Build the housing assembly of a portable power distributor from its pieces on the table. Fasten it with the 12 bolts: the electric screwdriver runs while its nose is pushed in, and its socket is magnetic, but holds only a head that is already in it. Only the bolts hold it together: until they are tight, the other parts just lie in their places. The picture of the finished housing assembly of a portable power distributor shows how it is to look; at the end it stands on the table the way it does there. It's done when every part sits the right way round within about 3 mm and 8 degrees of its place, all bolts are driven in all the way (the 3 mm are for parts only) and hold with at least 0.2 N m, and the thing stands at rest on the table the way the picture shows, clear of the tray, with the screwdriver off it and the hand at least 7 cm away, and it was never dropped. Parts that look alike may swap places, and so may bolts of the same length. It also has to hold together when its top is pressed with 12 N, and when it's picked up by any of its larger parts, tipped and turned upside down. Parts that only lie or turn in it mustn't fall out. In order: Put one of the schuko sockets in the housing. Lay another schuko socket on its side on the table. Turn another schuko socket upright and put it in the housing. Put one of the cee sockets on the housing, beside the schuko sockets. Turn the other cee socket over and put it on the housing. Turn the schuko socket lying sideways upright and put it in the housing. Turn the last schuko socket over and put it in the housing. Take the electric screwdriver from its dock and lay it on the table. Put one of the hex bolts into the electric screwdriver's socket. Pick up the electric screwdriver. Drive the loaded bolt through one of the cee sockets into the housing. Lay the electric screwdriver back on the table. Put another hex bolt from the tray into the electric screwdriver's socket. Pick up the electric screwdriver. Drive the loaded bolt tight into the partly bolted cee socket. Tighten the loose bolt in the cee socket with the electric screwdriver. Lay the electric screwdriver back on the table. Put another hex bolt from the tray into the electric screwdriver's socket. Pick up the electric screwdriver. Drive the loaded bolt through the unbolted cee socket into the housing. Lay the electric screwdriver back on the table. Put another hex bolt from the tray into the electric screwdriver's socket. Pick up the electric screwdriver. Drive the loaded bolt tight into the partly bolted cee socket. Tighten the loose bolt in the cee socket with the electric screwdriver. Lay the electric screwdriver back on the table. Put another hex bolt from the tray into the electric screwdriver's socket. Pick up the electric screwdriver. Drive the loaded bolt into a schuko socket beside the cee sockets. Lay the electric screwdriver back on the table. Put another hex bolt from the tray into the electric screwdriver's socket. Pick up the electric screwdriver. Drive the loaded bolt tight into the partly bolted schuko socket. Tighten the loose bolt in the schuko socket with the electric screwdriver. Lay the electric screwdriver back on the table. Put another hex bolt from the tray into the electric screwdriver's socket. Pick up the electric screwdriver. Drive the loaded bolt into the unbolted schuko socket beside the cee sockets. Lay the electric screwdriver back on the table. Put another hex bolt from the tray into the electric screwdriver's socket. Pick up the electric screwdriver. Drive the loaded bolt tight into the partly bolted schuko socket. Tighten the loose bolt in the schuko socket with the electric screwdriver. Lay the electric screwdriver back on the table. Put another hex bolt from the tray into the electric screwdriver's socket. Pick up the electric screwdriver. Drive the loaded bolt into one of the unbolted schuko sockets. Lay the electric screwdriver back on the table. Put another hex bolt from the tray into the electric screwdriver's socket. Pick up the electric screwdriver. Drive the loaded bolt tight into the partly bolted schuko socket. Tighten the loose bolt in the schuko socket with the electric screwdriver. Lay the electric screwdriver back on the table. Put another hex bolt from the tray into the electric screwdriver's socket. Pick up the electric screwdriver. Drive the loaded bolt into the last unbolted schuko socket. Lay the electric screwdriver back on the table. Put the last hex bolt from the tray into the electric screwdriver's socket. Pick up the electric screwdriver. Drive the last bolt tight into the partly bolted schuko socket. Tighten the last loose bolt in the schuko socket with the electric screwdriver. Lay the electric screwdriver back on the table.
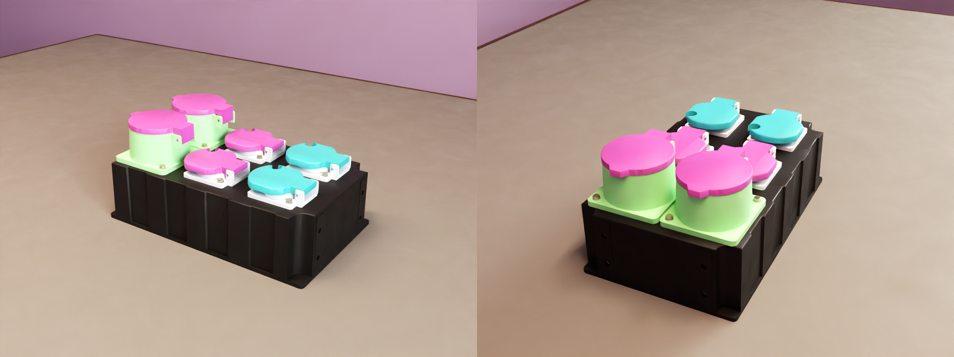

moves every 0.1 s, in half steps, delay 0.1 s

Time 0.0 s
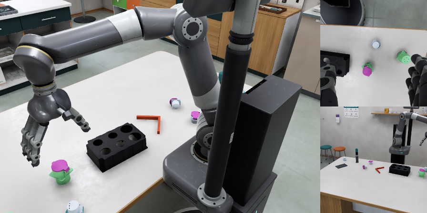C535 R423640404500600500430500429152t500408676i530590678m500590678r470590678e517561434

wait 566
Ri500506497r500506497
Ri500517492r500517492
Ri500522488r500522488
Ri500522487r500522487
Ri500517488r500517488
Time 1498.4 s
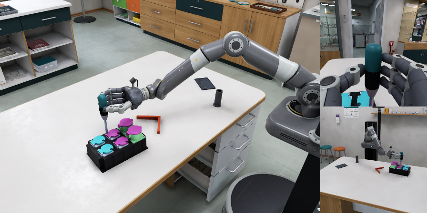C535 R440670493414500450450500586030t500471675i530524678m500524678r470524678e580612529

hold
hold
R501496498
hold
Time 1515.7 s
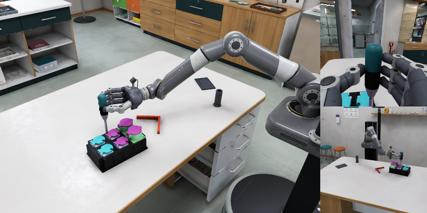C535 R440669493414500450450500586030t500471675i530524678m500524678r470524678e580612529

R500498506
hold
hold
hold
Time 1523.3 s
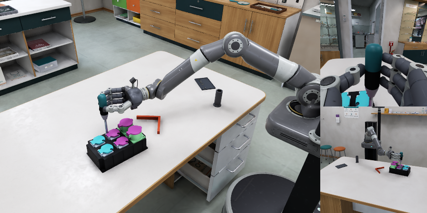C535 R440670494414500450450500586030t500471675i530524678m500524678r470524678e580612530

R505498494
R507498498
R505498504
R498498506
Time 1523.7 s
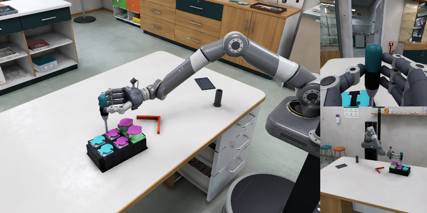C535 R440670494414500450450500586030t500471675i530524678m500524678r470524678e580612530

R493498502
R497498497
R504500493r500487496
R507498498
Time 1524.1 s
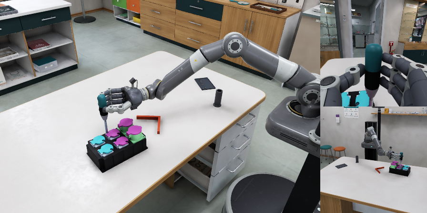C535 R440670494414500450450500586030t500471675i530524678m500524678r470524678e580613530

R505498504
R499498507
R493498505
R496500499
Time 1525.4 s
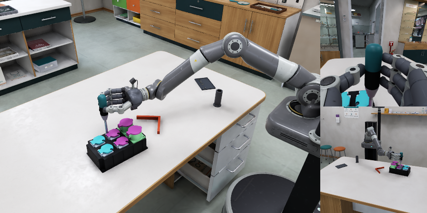C535 R440671494414500450450500586030t500471675i530524678m500524678r470524678e580613530

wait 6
R500498500
hold
R500496500
R501494498
hold
R498496499
R501498498
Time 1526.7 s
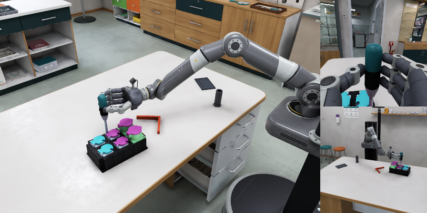C535 R440670494414500450450500586030t500471675i530524678m500524678r470524678e580613530

R507500498
R507498501
R502498504r500486495
R496498505i500487496
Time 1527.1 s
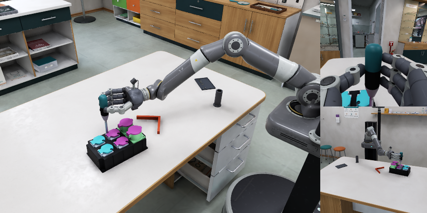C535 R441671494414500450450499586030t500471675i530524678m500524678r470524678e580612530

R494498500
R500498497
R507500495
R507500498
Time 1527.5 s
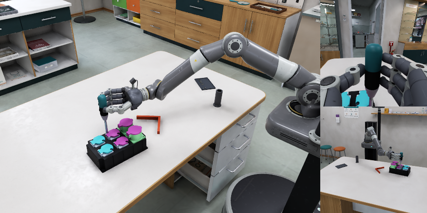C535 R440671494414500450450500586030t500471675i530524678m500524678r470524678e580613530

R502500504
R496500505
R493500499
R497500495
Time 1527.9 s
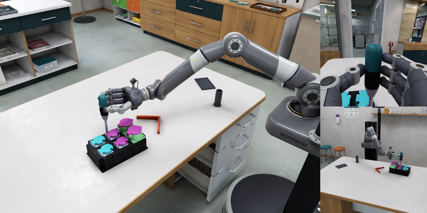C535 R440671494414500450450500586030t500471675i530524678m500524678r470524678e580613530

R505500497
R507500501
R503502505
R499502507
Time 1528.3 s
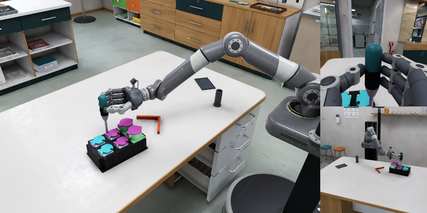C535 R440671494414500450450499586030t500471675i530524678m500524678r470524678e580613530

R499502502
R498502499
hold
hold
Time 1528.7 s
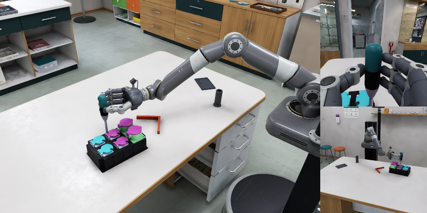C535 R440671494414500450450500586030t500471675i530524678m500524678r470524678e580613530

hold
hold
hold
hold
hold
Rm500486495
hold
hold
hold
hold
hold
hold
hold
hold
Rr500487496
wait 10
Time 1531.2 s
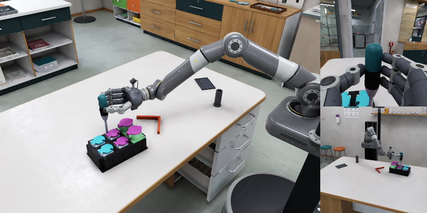C535 R440671494414500450450500586030t500471675i530524678m500524678r470524678e580613530

hold
hold
hold
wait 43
R502506501
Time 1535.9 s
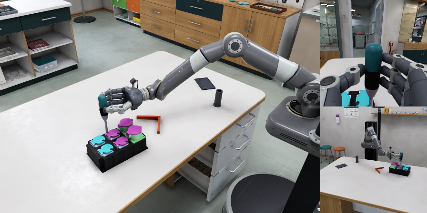C535 R440671494414500450450500586030t500471675i530524678m500524678r470524678e580613530

R502510501
R502512501
R502512501
R502514501
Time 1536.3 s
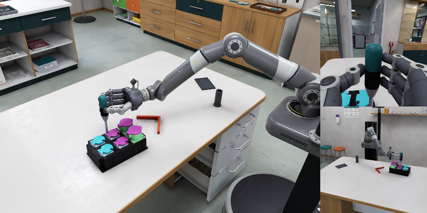C535 R440671494414499450450500586030t500471675i530524678m500524678r470524678e580614530

R500516500
hold
R500516500
hold
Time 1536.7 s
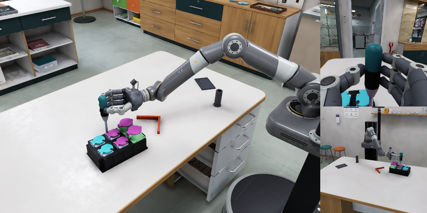C535 R440672494414499450450500586030t500471675i530524678m500524678r470524678e579614530

R502518501
hold
R500520500
hold
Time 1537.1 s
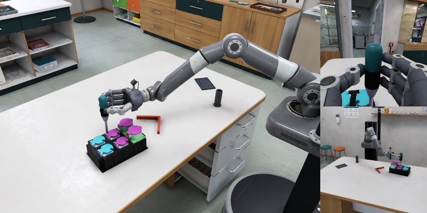C535 R440672494414499450450500586030t500471675i530524678m500524678r470524678e579614530

R500518500
hold
hold
hold
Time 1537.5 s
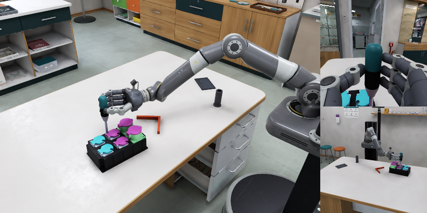C535 R440672494414499450450500586030t500471675i530524678m500524678r470524678e579615530

hold
hold
hold
Re499506510
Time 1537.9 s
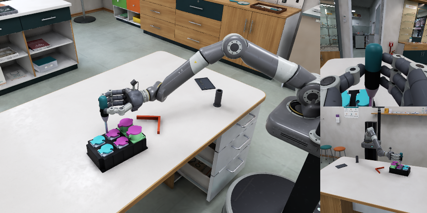C535 R440672494414499450450500586030t500471675i530524678m500524678r470524678e579615530

hold
hold
R500510500
R502504501
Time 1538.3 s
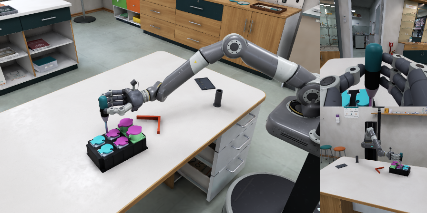C535 R440672494414499450450500586030t500471675i530524678m500524678r470524678e580615531

R502502501
R502496501
R498464499
R498434496
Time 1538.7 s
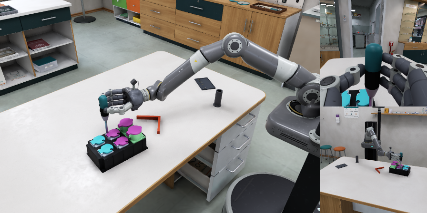C535 R440671494414500450450500586030t500471675i530524678m500524678r470524678e581612531

R498436496
R501474498
hold
hold
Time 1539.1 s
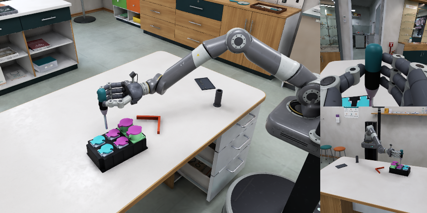C535 R440663494414500450450500586030t500471675i530524678m500524678r470524678e583608530

hold
hold
hold
hold
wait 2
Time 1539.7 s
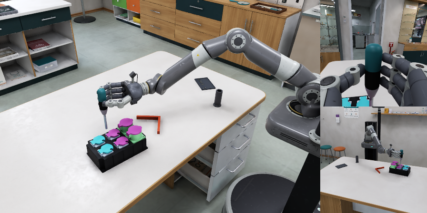C535 R440663494414500450450500586030t500471675i530524678m500524678r470524678e582608530

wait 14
R502490501
R503482503
R509470508503498497500
R518462513504494493500
R535460524509486486500
